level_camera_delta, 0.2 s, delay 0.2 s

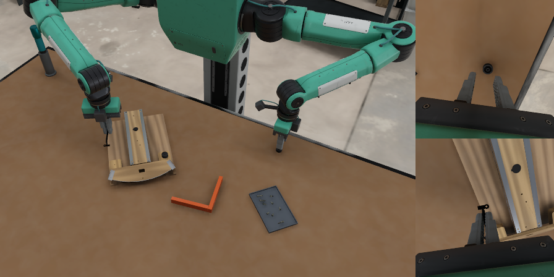R -331 914 902, 0 100 1, 100 0 5, 4. L 249 980 907, 0 100 -1, 44 1 90, 32. Base. Camera 1034, 0 73 69, 100 0 0

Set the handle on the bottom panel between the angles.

R577517475500485499499 L504505504500504500501 B500500500
